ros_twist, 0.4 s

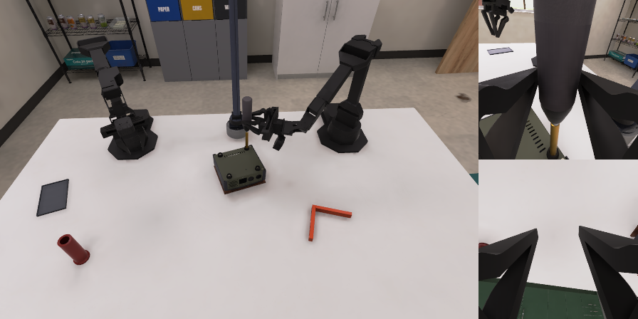R 299 -347 186, 23 13 -96, -43 90 2, 40. L 194 34 217, -34 -94 -8, -94 34 2, 34. Camera 974 6 810, -70 0 -71, 2 100 -2

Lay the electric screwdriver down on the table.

right_twist: {linear: {x: 0.002, y: -0.005, z: 0.000}, angular: {x: -0.02, y: -0.01, z: 0.01}}
right_gripper: {position: 0.040}
left_twist: {linear: {x: 0.000, y: 0.000, z: 0.000}, angular: {x: 0.00, y: 0.00, z: 0.00}}
left_gripper: {position: 0.024}
